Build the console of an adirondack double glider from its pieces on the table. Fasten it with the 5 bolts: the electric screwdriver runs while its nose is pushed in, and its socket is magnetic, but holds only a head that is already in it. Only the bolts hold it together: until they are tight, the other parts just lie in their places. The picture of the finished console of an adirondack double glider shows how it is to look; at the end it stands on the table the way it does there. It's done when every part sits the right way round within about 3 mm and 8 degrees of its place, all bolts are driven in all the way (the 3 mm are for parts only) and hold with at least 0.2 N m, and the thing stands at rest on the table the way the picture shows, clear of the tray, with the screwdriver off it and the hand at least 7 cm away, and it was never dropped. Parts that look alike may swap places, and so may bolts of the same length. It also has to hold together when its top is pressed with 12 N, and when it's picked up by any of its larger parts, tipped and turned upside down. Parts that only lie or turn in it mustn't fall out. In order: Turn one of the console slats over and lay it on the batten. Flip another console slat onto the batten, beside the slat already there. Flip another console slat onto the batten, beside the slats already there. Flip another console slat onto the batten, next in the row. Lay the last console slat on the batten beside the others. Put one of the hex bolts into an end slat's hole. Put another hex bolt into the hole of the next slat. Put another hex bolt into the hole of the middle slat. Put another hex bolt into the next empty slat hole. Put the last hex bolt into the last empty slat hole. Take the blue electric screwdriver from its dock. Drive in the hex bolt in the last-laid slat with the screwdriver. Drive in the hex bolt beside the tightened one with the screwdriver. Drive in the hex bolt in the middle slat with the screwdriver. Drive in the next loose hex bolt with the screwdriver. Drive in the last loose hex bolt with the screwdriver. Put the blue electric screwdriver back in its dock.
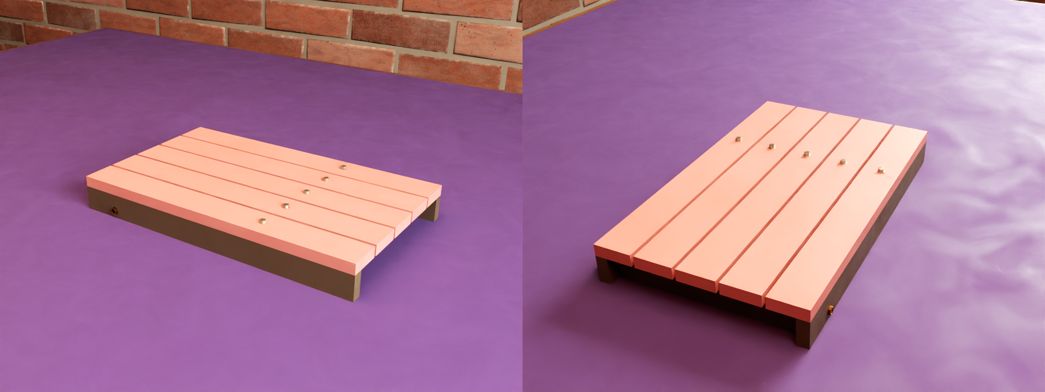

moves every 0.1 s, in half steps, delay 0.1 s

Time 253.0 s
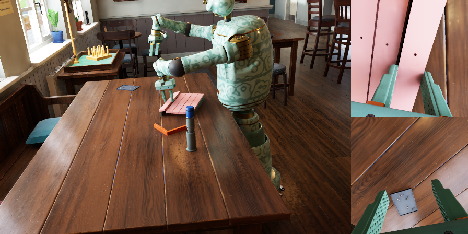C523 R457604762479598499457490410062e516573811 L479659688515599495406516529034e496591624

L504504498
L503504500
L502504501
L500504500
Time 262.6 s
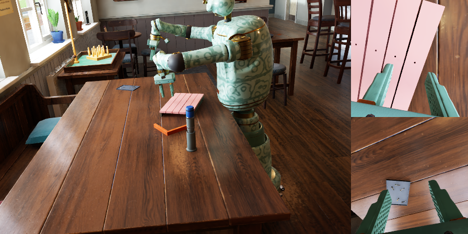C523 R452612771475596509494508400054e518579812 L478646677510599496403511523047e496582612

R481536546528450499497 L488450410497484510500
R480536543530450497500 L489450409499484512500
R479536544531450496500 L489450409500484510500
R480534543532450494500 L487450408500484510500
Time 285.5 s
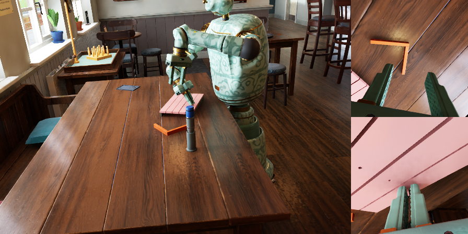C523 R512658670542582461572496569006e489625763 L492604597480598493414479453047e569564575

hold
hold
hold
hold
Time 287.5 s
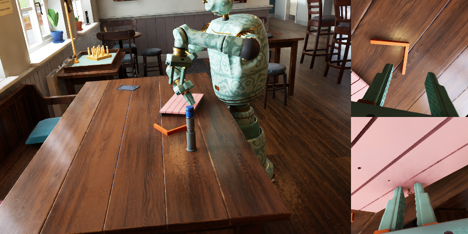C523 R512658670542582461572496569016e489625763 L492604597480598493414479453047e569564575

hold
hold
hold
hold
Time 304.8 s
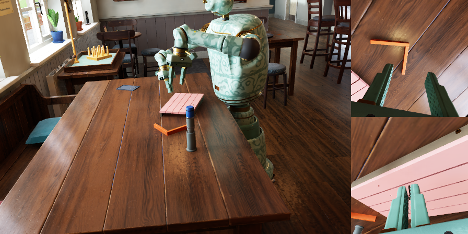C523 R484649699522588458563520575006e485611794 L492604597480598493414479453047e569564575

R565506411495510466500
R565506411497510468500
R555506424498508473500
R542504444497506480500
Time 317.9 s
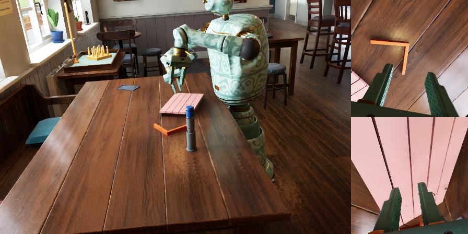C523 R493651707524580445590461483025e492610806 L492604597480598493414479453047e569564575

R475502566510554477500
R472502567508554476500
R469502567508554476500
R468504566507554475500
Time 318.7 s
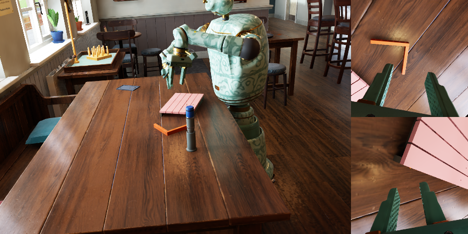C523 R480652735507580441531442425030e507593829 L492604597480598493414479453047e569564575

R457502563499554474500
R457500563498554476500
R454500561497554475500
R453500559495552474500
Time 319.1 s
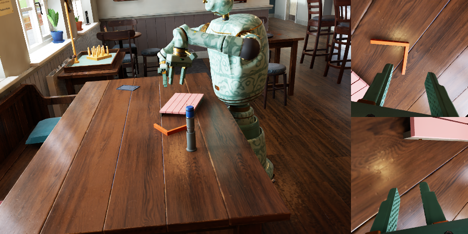C523 R471652748497580439489440421030e513584834 L492604597480598493414479453047e569564575

R450500560495552474505
R447502560494554475500
R445502559492554474500
R445502559489552474500
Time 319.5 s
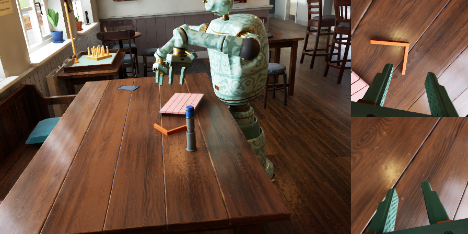C523 R460652760489578438448442437035e516579836 L492604597480598493414479453047e569564575

R444500558489552474500
R442502557488552473500
R439502557485552474503
R438502556485552474500
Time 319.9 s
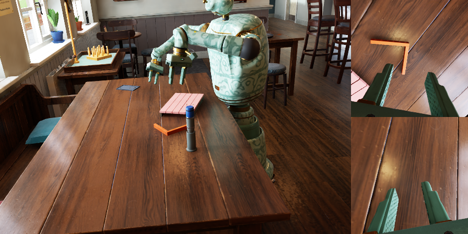C523 R448653772481575437418452467035e516579836 L492604597480598493414479453047e569564575

R438500556484552475496
R436500555482550474500
R436500555482550474500
R435500553479550474500
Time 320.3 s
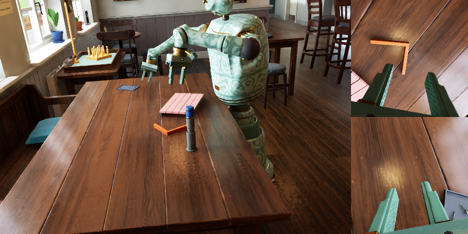C523 R434653784472572437405469506034e514583835 L492604597480598493414479453047e569564575

R435500553479550474500
R435500553478548473500
R441500548480544477500
R453500539483534482500
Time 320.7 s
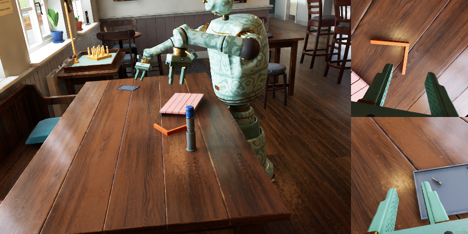C523 R420653795463569437410491543034e509589831 L492604597480598493414479453047e569564575

R469500524490522490500
R486500509496510495500
hold
hold
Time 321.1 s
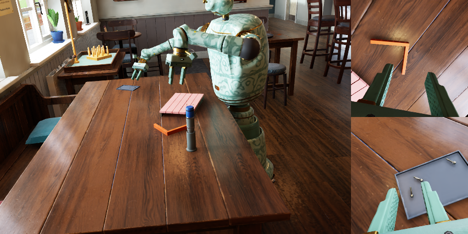C523 R414653800460567438417501555034e505593827 L492604597480598493414479453047e569564575

hold
hold
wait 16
R502498501499500502494
R500510497
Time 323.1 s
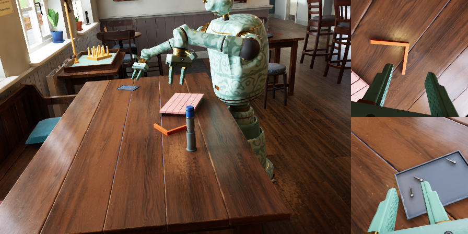C523 R414653800460567438416501555034e505593827 L492604597480598493414479453047e569564575

R498528493500498500490
R494540488500496500500e488536479
R495542486502496501500
R497538488e491534478
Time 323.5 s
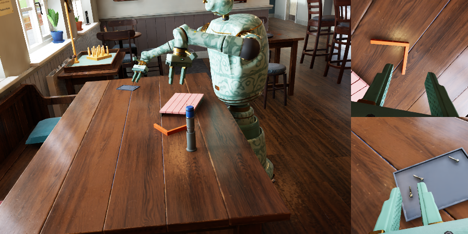C523 R414658798460567437416500554024e503597825 L492604597480598493414479453047e569564575

R496526492
R499516494500500500500
hold
hold
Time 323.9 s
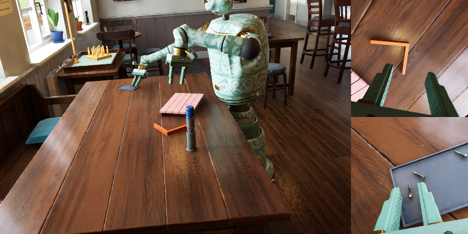C523 R413664796461567437415500553024e502602821 L492604597480598493414479453047e569564575

hold
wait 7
R500500500500500500494
R501502498500502500500
R501502496500504500490e509508504
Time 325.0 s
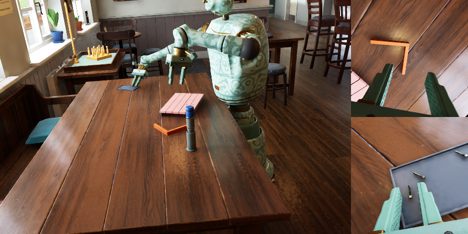C523 R413665796461567437415500553024e502602821 L492604597480598493414479453047e569564575

R501502498500506500500
R501504498
R500502500
R500504500
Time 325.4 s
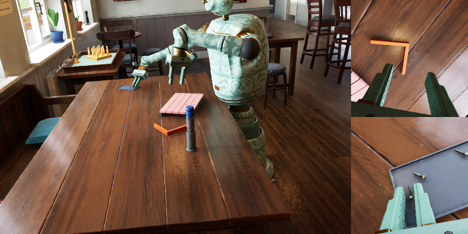C523 R413665796459567438417500555014e503603822 L492604597480598493414479453047e569564575

hold
R501504498
hold
R500498500
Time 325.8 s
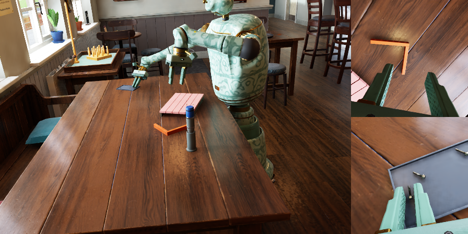C523 R413666796459567438417500555014e503604822 L492604597480598493414479453047e569564575

R502498501
hold
hold
hold
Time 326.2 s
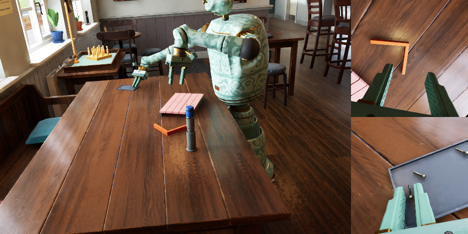C523 R413666796459567438417500555014e503604822 L492604597480598493414479453047e569564575

R500500500
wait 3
R501502498
hold
R502504501
R502500501
hold
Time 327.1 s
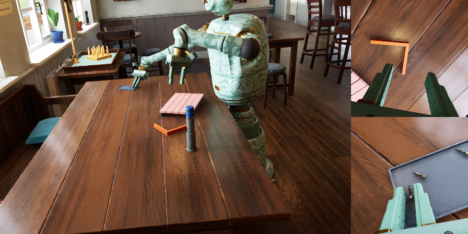C523 R413666796459567438417500555014e503604821 L492604597480598493414479453047e569564575

hold
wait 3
R500500500500500500486
hold
R502500501
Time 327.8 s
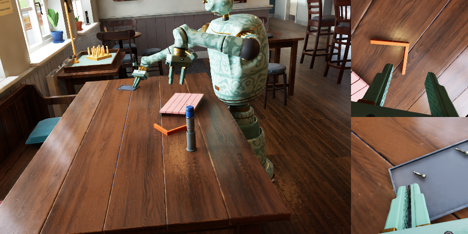C523 R413666796459567438417500556006e503604822 L492604597480598493414479453047e569564575

hold
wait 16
R500492500
R501472498
R506454492503496502500
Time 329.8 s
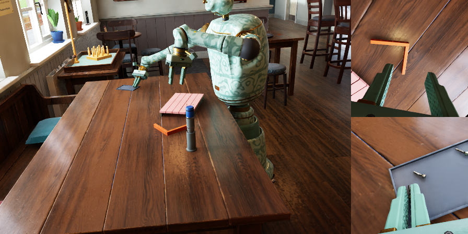C523 R413665796459567438417500555006e503604822 L492604597480598493414479453047e569564575

R521454473510482513500
R536468452518466523500
R544482438521458528500
R545490434523454530500
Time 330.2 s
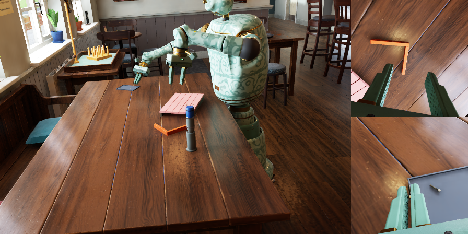C523 R418657789461568438410485541006e507597828 L492604597480598493414479453047e569564575

R546494432524452531500
R548494433524452531500
R549494432521454531500
R549494432521452531500
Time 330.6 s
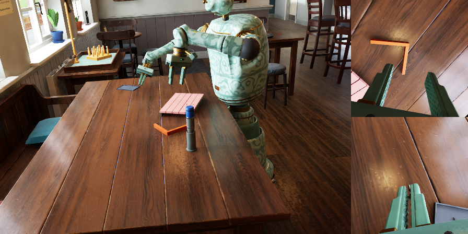C523 R428656774466571438408460504006e511593831 L492604597480598493414479453047e569564575

R548496433520452530500
R546496432520452530500
R549496432520452530500
R549496432517452530500
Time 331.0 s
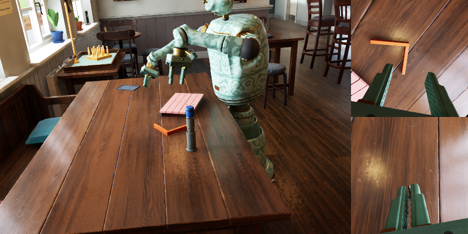C523 R438655760471573439425443467006e512593832 L492604597480598493414479453047e569564575

R551496433517450530500
R549496435517450530500
R548494433515450529500
R547494431514450531500
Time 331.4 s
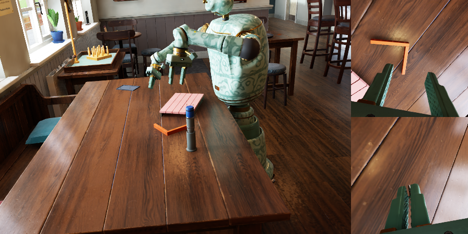C523 R449655746477575439457435437006e510595830 L492604597480598493414479453047e569564575

R547496431514450531500
R548496433513450530500
R548494433513450530500
R548494433513450530500
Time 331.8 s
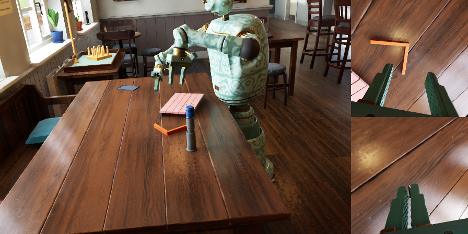C523 R460654730483577439504439421006e506603825 L492604597480598493414479453047e569564575

R549494432511448528500
R549494432510448530500
R547494431508448529500
R548496433508448529500
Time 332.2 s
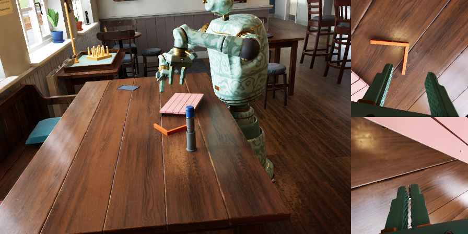C523 R468653717488579439541448425006e503608819 L492604597480598493414479453047e569564575

R548496433507448530500
R548494433507448530500
R549494432505448529500
R549496432504448528500
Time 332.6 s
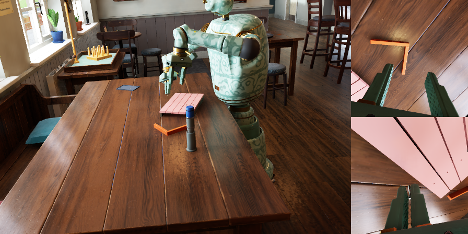C523 R478652703494580440576465445006e497615808 L492604597480598493414479453047e569564575

R548496433504448528500
R547494435503448530500
R547494435503448530500
R546496439502450527500
